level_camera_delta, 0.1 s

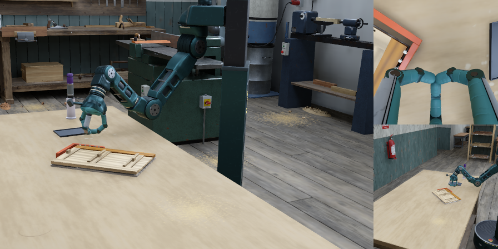R -363 548 1877, -18 98 6, 20 -2 98, 2, tips 0 -10 135, 7 4 134, -8 4 135. Base. Camera 593, 1 26 97, 100 -3 0

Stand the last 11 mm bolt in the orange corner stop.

R535496462501483505498t500502500i498499499m503498498
